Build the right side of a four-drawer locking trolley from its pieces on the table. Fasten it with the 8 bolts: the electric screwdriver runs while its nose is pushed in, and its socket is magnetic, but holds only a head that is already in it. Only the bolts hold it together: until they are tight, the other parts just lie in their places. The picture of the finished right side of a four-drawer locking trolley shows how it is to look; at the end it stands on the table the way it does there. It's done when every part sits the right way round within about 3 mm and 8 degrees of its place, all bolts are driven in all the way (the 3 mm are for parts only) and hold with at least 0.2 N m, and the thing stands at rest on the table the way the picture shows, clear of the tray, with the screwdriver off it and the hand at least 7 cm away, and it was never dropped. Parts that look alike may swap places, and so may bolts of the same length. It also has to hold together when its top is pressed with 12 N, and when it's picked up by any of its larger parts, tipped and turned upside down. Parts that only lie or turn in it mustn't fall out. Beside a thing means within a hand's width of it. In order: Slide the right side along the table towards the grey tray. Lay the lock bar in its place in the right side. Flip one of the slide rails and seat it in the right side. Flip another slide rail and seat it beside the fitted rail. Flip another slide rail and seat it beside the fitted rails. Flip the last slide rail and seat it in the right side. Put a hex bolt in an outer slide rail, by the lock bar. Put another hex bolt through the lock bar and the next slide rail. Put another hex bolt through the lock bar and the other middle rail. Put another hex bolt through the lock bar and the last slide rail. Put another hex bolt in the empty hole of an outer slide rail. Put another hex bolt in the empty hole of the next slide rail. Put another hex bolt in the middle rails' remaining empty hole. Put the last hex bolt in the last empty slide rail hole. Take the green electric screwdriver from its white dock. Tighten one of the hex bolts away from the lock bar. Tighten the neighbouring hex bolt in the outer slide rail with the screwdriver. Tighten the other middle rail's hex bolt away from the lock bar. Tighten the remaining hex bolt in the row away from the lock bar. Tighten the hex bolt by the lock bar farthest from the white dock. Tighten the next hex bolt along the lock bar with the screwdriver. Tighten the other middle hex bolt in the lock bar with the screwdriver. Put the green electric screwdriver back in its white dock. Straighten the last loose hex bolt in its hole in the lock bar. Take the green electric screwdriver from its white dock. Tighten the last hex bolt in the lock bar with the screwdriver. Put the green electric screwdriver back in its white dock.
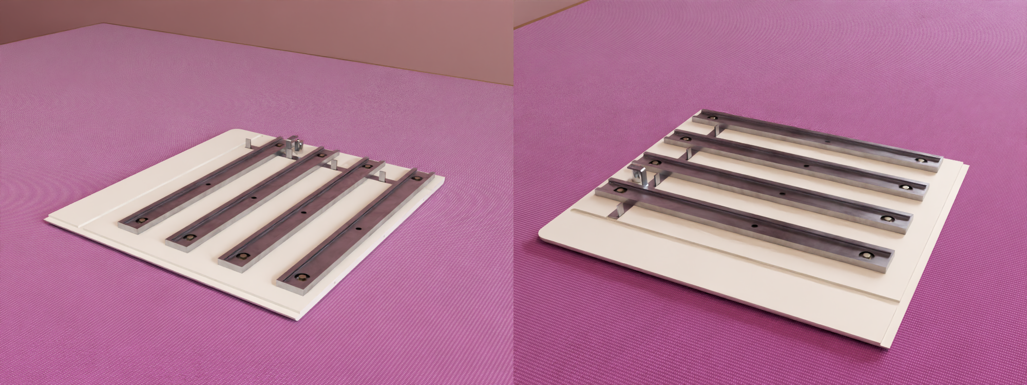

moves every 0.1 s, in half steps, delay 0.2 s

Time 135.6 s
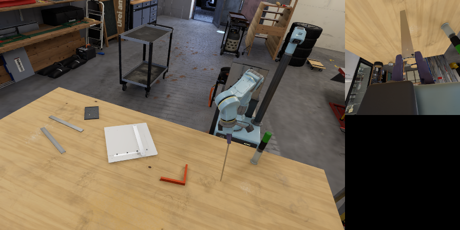C536 R576661429530594483549500587024e613615500

R411496550487562486500
R414498549487560488500
R417498545488556492500
R432498537489544495500
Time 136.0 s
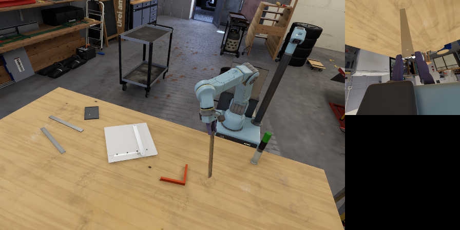C536 R556661440526588461584500555024e608611508

R454498525493530496500
R476500512496516499500
hold
hold
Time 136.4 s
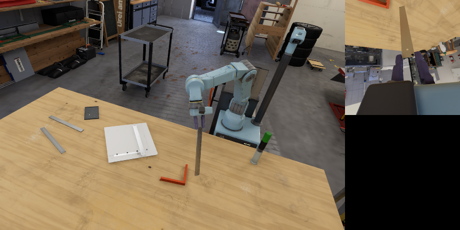C536 R545661445518585450594499533024e607610511

hold
hold
B500495500
R500500500499500498500 B500485500
B500471500
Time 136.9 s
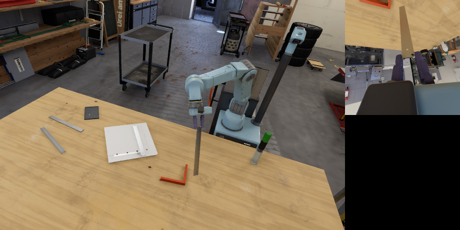C536 R545661446517585450595500532024e606609512

B499459500
B499449500
B500443500
B500441501
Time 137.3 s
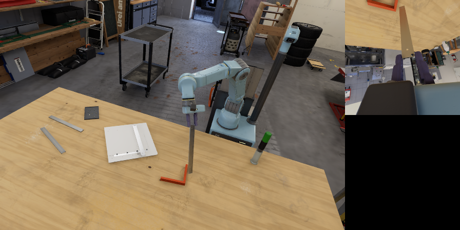C536 R532661451518585450595499532024e591609517

B500443501
B499449500
B499456500
B500468500
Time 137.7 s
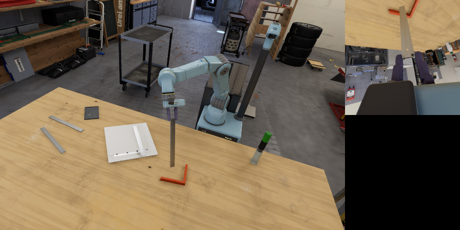C536 R508661459518585450595499532024e567609526

B500479500
hold
hold
hold
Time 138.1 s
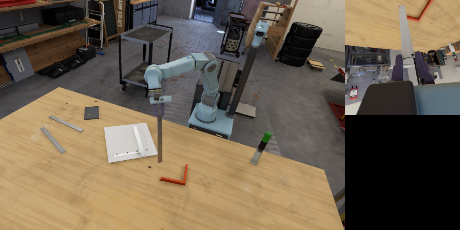C536 R496661464518584450595499532024e557609529

hold
hold
hold
hold
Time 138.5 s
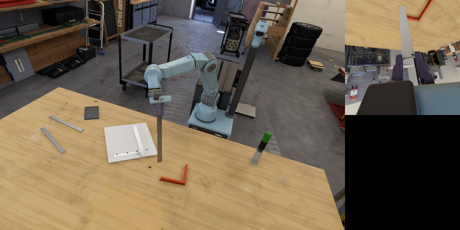C536 R497661463518585450595499532024e558609529

hold
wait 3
R500510500
R501528502
R496532522
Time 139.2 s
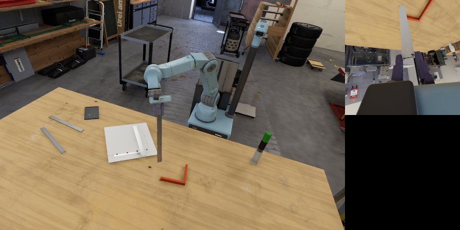C536 R496662463518584450595499532024e558610529

R483524555
R474514580
R473512584
R475510582
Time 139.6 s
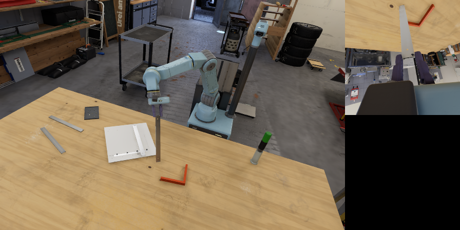C536 R493667474518584449595500532024e557608533

R473514584
R471518583
R471522583
R471526583
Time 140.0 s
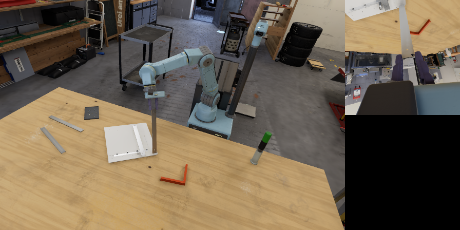C536 R487671492518584449595500532024e554606540

R472530579
R473536575504500501500
R473542574507500504500
R474548572513500506500
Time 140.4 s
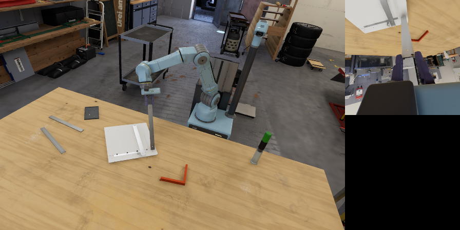C536 R481677510518585450595500532024e548606545

R475554574519502505500
R476560570523502506500
R477564566525500509500
R479570561526500509500
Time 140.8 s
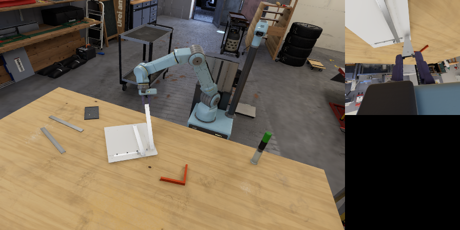C536 R475689525514591460595500532024e543609545

R481572555526500509500
R484576550526500509500
R486580544527500507500
R487584538529500508500
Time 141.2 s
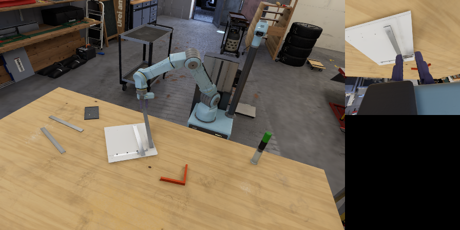C536 R471705538507597478595500532025e538614541

R490584530528500510500
R494580523521500508500
R495572517513500504500
R496560513
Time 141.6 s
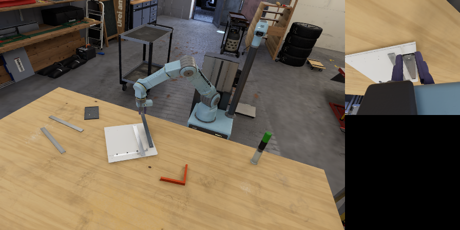C536 R469724545501600497595500532024e532623532

R498546506
R501532504
R501522502
R502512501
